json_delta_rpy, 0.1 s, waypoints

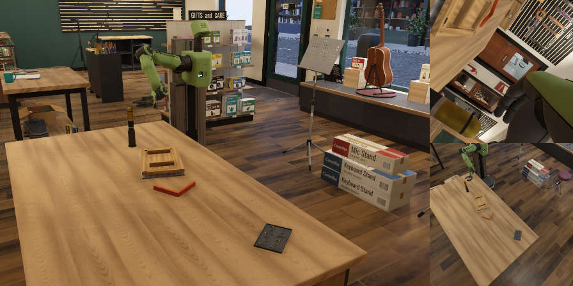R 519 -634 245, 4 -100 1, 100 4 0, 34, tips 15 22 125, 24 71 125, 6 71 125, -10 40 66. Base. Camera 2475 -1291 750, -81 48 -34, 51 86 1

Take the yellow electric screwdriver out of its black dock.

{"arm": {"position": {"x": -0.5, "y": -0.3, "z": -13.9}, "rotation": {"roll": 0.1, "pitch": 0.1, "yaw": -0.2}, "thumb": {"thumb_x": 0.1, "thumb_y": -0.3, "thumb_z": 0.0}, "index": {"index_x": 0.0, "index_y": 0.2, "index_z": 0.0}, "ring": {"ring_x": 0.0, "ring_y": 0.0, "ring_z": 0.1}}, "base": {"forward": -0.5, "left": 0.0, "turn_left": 0.0}}
